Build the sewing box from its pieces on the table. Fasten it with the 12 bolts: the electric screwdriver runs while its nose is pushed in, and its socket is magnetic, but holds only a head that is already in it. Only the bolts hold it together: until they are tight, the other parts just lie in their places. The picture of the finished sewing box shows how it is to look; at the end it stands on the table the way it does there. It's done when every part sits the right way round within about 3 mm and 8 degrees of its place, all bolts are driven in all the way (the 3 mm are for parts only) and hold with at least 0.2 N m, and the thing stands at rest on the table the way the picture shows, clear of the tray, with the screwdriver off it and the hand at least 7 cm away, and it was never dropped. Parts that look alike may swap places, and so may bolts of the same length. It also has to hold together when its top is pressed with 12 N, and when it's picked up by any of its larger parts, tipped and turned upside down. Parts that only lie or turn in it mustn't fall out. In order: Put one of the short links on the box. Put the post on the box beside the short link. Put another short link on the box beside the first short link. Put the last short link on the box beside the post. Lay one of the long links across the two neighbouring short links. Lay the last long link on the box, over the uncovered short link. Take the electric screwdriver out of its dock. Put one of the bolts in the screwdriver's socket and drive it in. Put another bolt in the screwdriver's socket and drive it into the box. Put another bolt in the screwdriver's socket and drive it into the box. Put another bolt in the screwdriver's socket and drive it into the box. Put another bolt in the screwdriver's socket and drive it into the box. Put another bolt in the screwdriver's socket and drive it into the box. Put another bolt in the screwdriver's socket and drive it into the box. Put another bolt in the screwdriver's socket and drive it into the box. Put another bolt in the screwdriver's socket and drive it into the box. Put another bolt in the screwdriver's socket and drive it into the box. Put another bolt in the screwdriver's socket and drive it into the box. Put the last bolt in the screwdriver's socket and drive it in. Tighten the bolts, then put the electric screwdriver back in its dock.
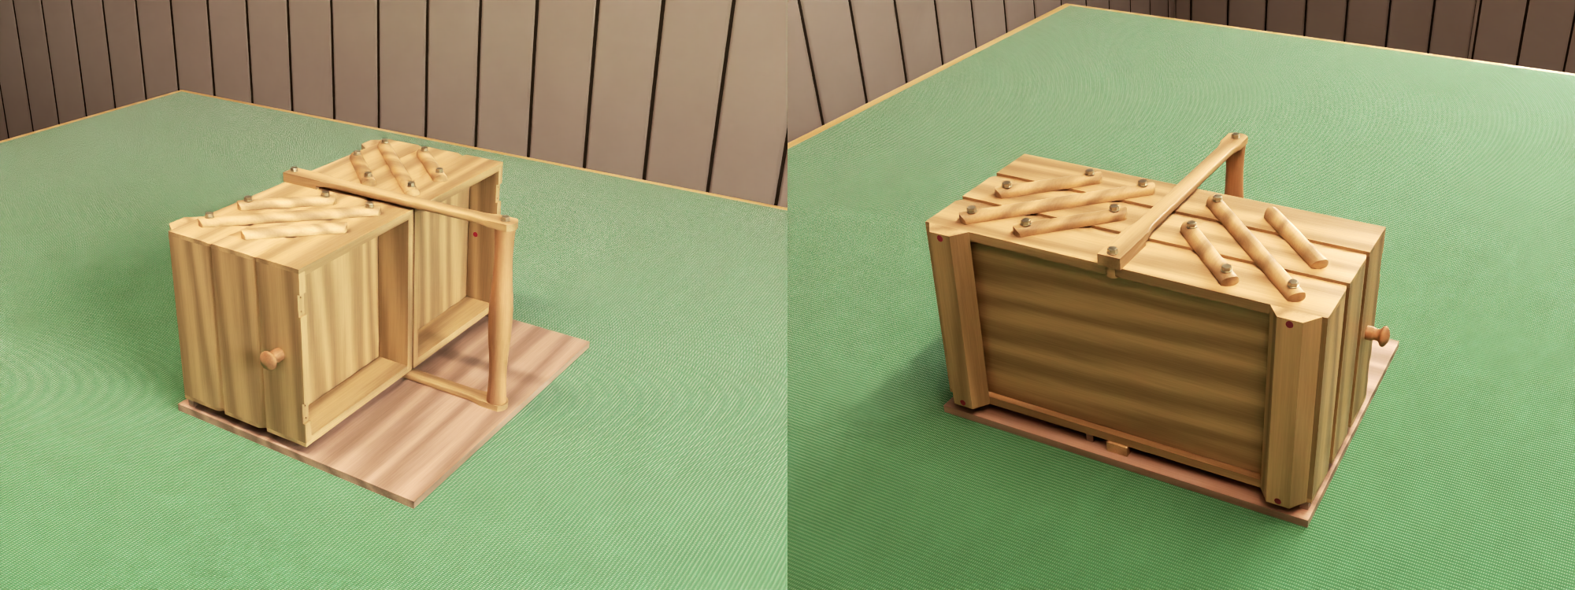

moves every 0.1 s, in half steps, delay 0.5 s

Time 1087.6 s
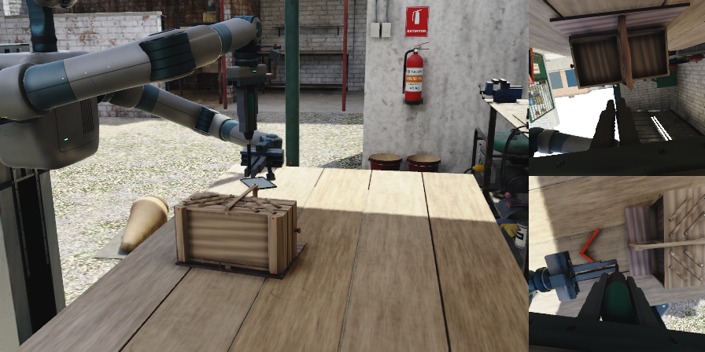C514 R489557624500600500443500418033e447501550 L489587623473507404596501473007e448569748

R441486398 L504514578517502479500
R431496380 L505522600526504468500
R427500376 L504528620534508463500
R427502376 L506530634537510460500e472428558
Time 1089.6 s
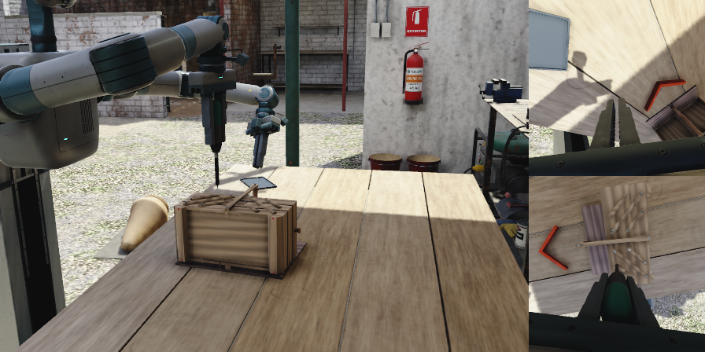C514 R468558587500600500443500418033e432503511 L496606714485585450563469429007e426538777

L507536646544530483500
L506558625538526485500
L503576595529520490500
L502580556519514494500
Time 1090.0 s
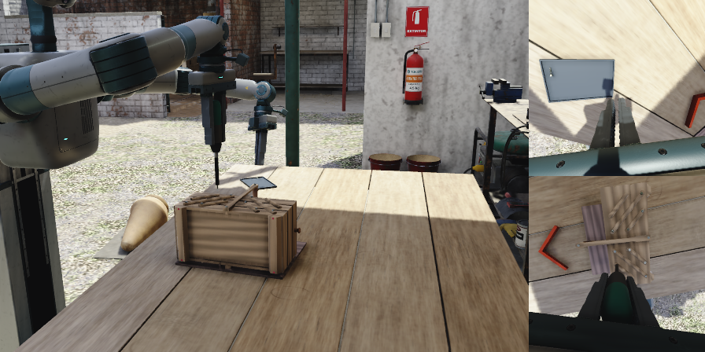C514 R468557587500600500443500418033e432503511 L498610739492596474546480413007e422534780

L499568529511506496500
L498542508
hold
hold
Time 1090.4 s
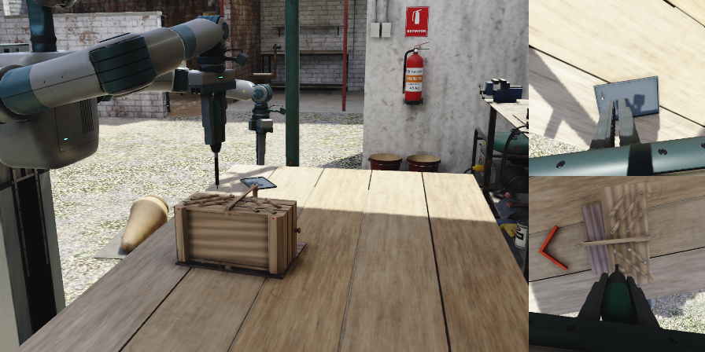C514 R468557587500600500443500418033e432503511 L499620761498600497530498405007e419534781

hold
hold
hold
hold
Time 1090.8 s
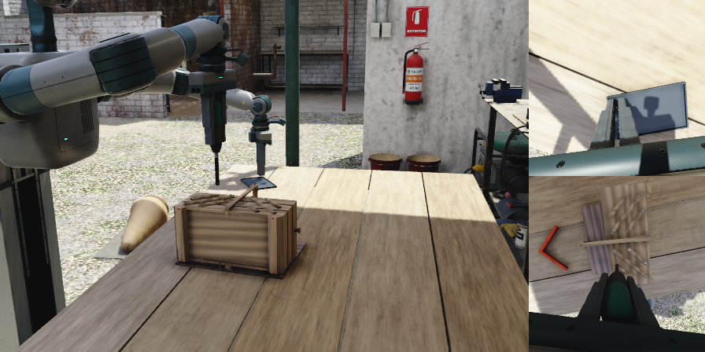C514 R468558587500600500443500418033e432503511 L499627764499600500528500404007e419536780

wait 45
R496498498
R493502501 L499496493500496500500
R492504503 L501498489501492498500
R489506504 L500504487501492498500e512502494
R490506502 L500512491501494498500
L498512495500496500500
L499506497
